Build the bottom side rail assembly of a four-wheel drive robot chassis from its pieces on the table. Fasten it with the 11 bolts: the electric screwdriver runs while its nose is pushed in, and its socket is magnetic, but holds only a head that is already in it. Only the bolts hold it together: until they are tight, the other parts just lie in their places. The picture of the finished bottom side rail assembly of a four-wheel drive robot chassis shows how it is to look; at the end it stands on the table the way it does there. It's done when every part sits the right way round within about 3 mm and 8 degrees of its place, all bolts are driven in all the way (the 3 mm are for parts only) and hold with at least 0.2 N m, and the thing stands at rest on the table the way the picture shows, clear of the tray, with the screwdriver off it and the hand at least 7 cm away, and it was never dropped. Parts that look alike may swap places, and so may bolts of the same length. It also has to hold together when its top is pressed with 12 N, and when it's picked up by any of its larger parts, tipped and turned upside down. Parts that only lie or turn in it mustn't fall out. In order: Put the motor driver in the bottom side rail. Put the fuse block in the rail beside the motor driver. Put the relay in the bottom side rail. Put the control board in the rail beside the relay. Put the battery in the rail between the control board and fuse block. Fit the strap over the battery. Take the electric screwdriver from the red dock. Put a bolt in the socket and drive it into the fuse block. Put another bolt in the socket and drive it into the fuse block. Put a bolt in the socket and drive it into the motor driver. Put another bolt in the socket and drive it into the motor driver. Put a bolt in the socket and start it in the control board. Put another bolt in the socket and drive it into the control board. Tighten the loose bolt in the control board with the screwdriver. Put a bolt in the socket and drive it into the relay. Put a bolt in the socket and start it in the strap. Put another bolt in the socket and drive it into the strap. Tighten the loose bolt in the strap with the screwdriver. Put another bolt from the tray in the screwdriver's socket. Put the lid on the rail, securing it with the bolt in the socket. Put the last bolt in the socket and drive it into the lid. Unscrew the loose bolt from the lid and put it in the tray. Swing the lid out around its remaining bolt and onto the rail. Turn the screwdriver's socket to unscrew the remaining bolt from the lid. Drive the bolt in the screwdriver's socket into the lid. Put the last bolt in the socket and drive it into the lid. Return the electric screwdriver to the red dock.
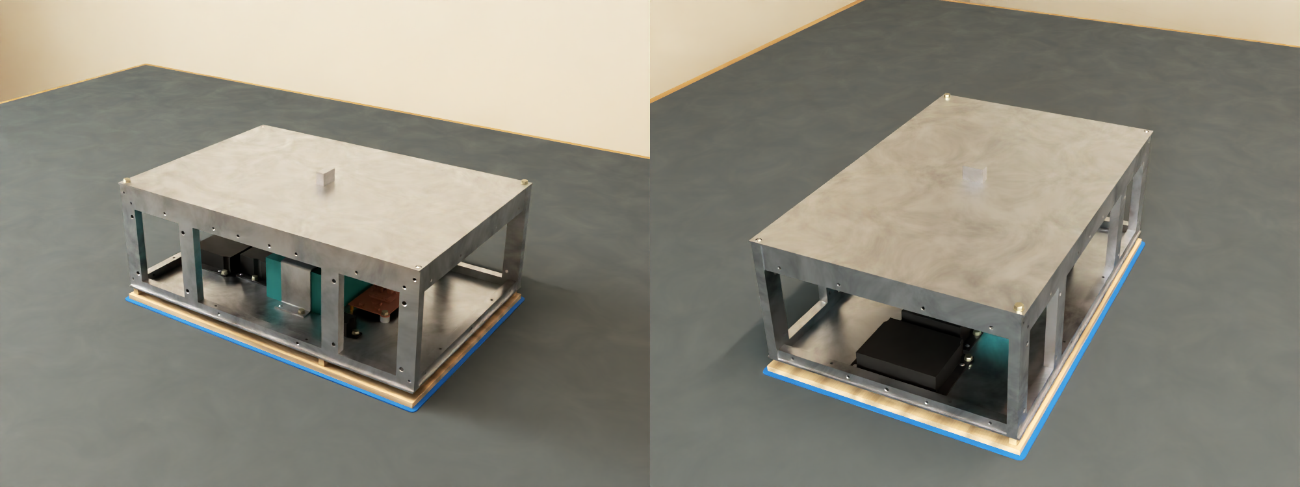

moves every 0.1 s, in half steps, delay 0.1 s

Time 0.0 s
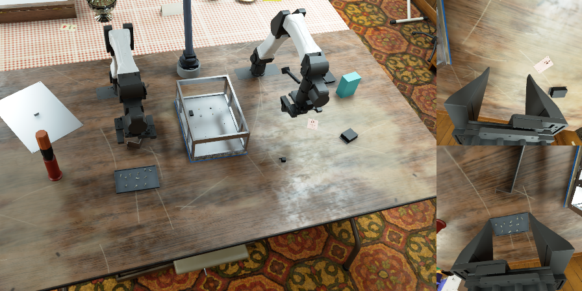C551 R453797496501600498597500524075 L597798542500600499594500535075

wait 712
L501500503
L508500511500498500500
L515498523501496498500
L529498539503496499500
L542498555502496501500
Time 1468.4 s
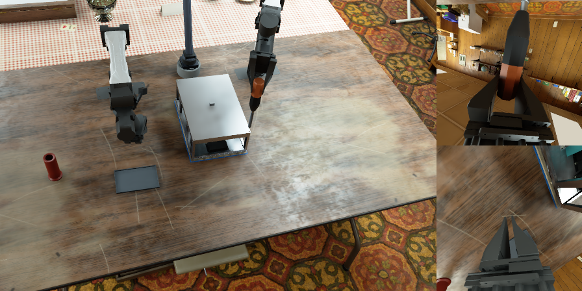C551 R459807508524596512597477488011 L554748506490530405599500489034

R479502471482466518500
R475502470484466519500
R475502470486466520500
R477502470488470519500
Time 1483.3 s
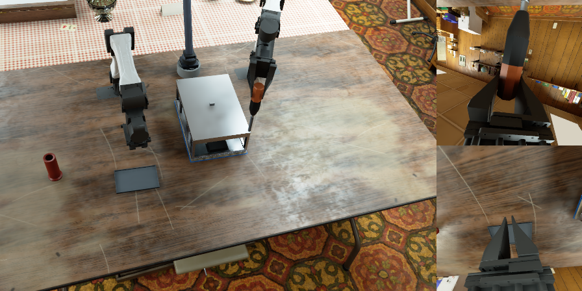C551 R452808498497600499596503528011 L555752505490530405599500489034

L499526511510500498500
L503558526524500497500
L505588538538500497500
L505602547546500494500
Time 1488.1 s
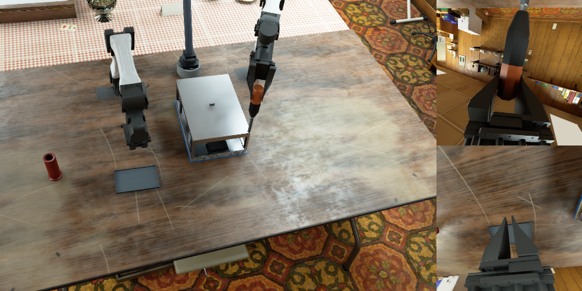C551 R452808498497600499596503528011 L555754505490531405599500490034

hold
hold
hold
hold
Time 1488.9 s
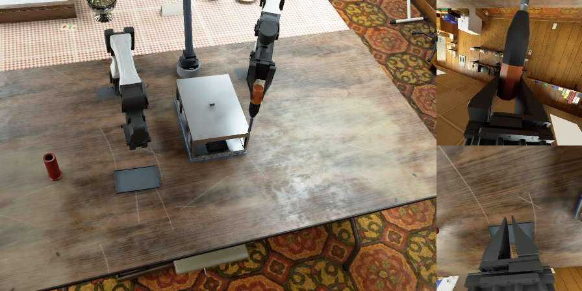C551 R452808498497600499596503528011 L555754505490531405599500490034

hold
hold
hold
hold
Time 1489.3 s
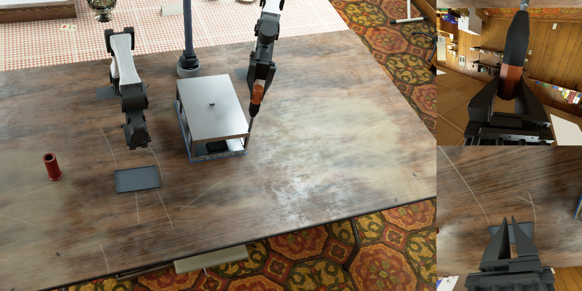C551 R452808498497600499596503528011 L555754505490531405599500490034

hold
hold
hold
hold
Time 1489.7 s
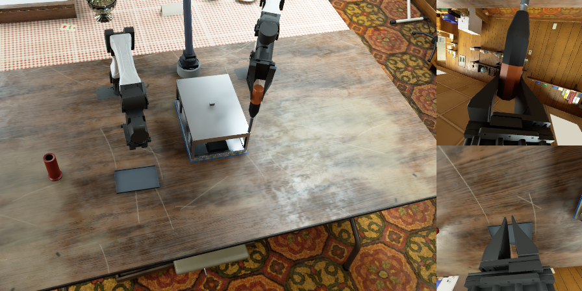C551 R452808498497600499596503528011 L555754505490531405599500490034

hold
hold
hold
hold
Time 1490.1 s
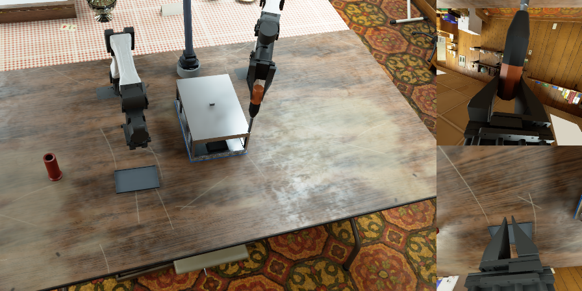C551 R452808498497600499596503528011 L555754505490531405599500490034

hold
hold
hold
hold
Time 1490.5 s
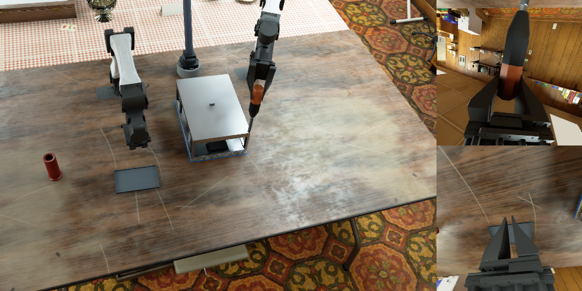C551 R452808498497600499596503528011 L555754505490531405599500490034

L505596552546500494500
L503568539533500497500
L500538522521500499500
L499512511509500500500
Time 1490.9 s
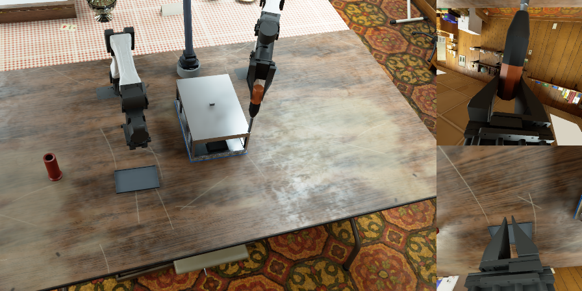C551 R452808498497600499596503528011 L555754505490531405599500490034

L499490502499500502500
L499472493492500503500
L496460487485500504500
L495458488
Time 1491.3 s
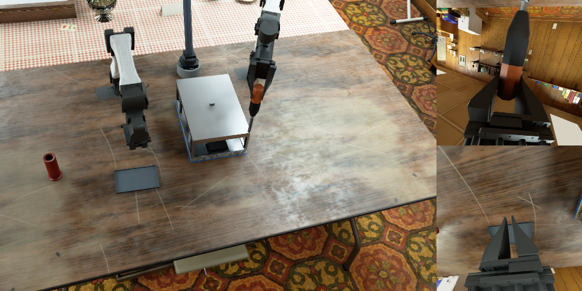C551 R452808498497600499596503528011 L555753505490531405599500489034

L498464490487500503500
L501492498496500503500
L503522508509500500500
L501552521522500500500
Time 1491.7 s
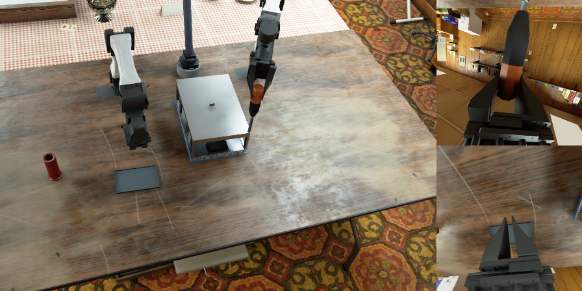C551 R452808498497600499596503528011 L555753505490531405599500489034

L502578537535500497500
L503602551545500496500
L505618561554500496500
L507614562
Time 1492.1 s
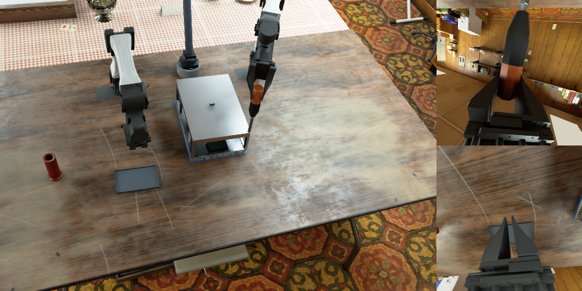C551 R452808498497600499596503528011 L555754505490531405599500490034

hold
L505610561
hold
hold
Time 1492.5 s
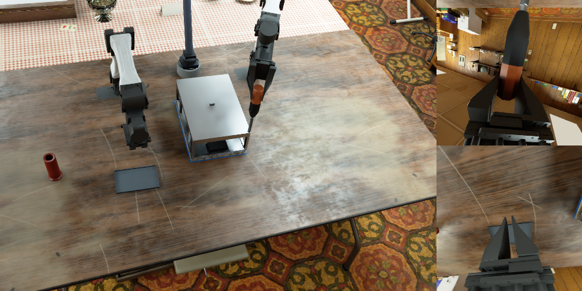C551 R452808498497600499596503528011 L555754505490531405599500490034

hold
hold
hold
hold
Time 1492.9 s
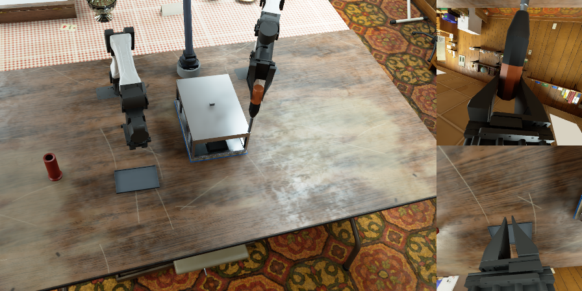C551 R452808498497600499596503528011 L555754505490530405599500490034

hold
hold
hold
hold
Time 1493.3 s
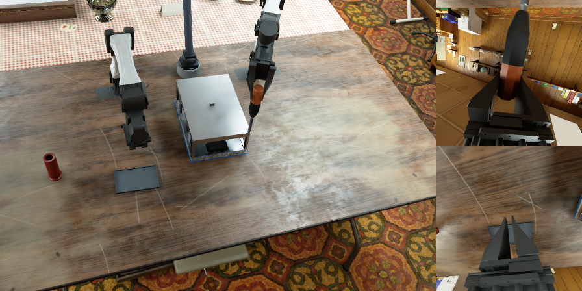C551 R452808498497600499596503528011 L555754505490530405599500490034

hold
hold
hold
hold
